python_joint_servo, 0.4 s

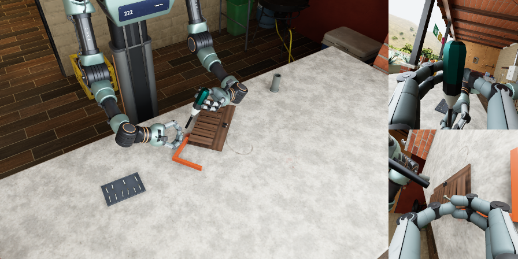R joints 14 6 67 73 -81 52, 518 -78 96, 13 90 -41, 48 -42 -77, 0, tips 0 -5 128, 12 4 129, -12 4 130. L joints 19 -3 59 111 -83 -3, 550 -4 269, 18 -91 37, -97 -11 22, 27, tips 0 23 145, 12 -21 147, -12 -22 146. Torso joints 781. Base. Camera 1252 -496 964, -59 39 -70, 55 84 0
right.servo_j([0.247, 0.109, 1.173, 1.276, -1.418, 0.909])
right.gripper.move(0.000)
right.move_thumb(0.000, -0.005, 0.128)
right.move_index(0.012, 0.004, 0.129)
right.move_middle(-0.012, 0.004, 0.130)
left.servo_j([0.330, -0.055, 1.032, 1.941, -1.442, -0.045])
left.gripper.move(0.027)
left.move_thumb(0.000, 0.023, 0.145)
left.move_index(0.012, -0.021, 0.147)
left.move_middle(-0.012, -0.022, 0.146)
torso.move(0.781)
base.move(0.000, 0.000, 0.000)

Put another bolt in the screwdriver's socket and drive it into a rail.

right.servo_j([0.300, 0.110, 1.102, 1.269, -1.482, 0.883])
right.move_thumb(0.000, -0.004, 0.128)
right.move_index(0.012, 0.004, 0.130)
right.move_middle(-0.012, 0.003, 0.129)
left.servo_j([0.338, -0.069, 0.984, 1.935, -1.450, -0.087])
left.gripper.move(0.012)
left.move_thumb(0.000, -0.004, 0.133)
left.move_index(0.012, 0.002, 0.138)
left.move_middle(-0.012, -0.001, 0.138)
